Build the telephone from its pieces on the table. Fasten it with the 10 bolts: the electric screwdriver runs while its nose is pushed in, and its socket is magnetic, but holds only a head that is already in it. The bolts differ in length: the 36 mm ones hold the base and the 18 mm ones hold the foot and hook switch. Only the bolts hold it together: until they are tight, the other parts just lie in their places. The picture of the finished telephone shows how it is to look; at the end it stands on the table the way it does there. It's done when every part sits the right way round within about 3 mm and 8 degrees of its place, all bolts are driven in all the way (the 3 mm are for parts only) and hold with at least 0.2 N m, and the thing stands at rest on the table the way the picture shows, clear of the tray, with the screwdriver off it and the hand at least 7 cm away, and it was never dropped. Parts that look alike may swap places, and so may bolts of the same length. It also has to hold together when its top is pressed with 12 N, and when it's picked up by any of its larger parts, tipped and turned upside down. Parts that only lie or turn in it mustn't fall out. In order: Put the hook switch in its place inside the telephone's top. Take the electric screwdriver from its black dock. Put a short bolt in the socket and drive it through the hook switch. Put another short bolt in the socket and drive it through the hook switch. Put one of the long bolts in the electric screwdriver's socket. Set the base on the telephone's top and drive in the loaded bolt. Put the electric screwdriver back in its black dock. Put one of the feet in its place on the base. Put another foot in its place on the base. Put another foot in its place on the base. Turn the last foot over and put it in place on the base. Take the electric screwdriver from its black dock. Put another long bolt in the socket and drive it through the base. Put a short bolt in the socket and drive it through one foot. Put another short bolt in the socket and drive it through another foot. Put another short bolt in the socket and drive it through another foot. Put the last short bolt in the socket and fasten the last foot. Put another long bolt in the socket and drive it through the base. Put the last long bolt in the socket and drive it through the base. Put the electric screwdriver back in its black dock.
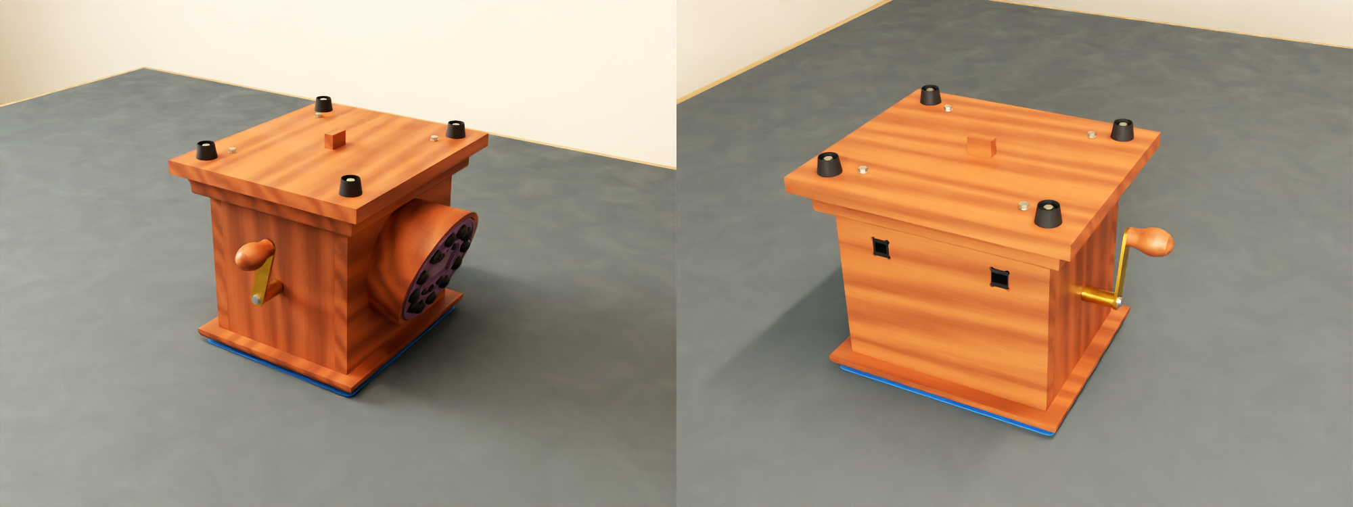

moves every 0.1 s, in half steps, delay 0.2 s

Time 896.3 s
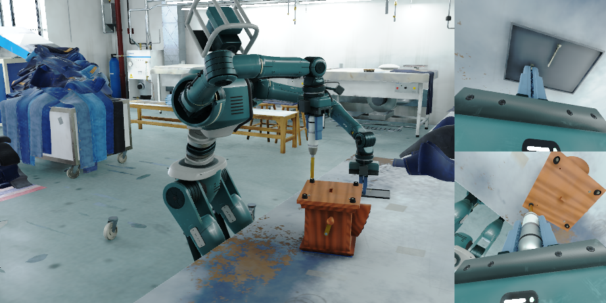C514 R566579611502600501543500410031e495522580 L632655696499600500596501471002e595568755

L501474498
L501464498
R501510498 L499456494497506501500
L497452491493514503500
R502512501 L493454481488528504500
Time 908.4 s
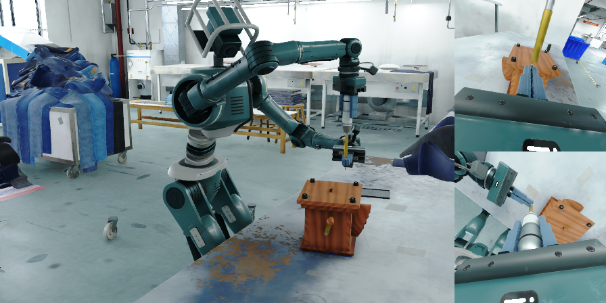C514 R597567631501600501543501410031e525517604 L595605631468505406405500532002e576606747

R500514500
R498516499
R498514499
R498512499
hold
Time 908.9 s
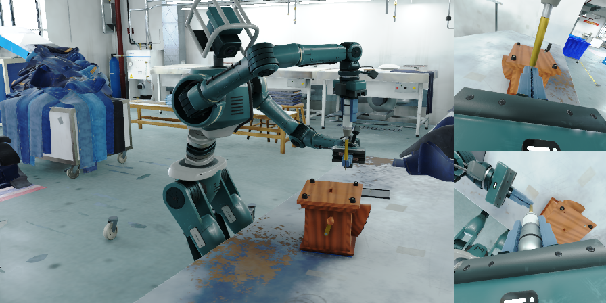C514 R597570631501600501543501410031e525518604 L595606631468506406405500532002e576606747

hold
hold
R499504502 L500494500
R500496500
R499494502
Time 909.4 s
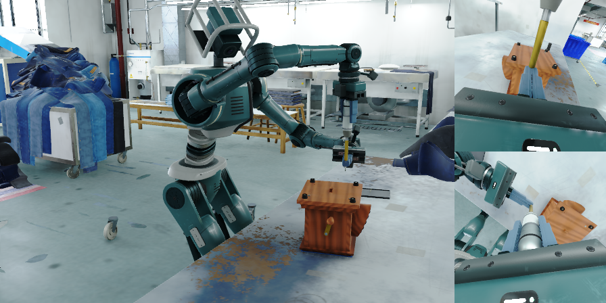C514 R597570631502600501543500410031e525518603 L595606631468506406405500533000e576606747

hold
hold
hold
hold
hold
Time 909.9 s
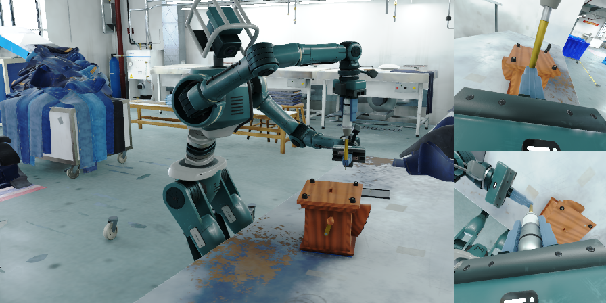C514 R597569631502600501543500410031e525518604 L595605631468505406405500532000e576606747

hold
hold
hold
hold
hold
hold
